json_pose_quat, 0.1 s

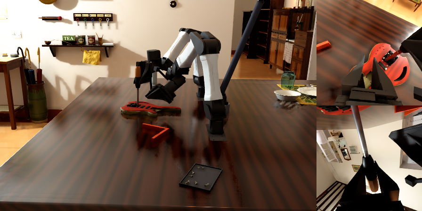R 428 19 913, 42 91 -6, -91 42 -2, 29. L 370 75 859, 75 28 -60, 35 -94 -1, 24. Camera 263 1599 1262, 4 -96 -28, -100 -4 1
{"right": {"position": [0.428, 0.019, 0.913], "rotation": [0.580, -0.397, 0.610, 0.364], "gripper": 0.029}, "left": {"position": [0.370, 0.075, 0.859], "rotation": [0.082, -0.882, -0.155, -0.438], "gripper": 0.024}}

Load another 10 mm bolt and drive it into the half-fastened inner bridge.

{"right": {"gripper": 0.019}}
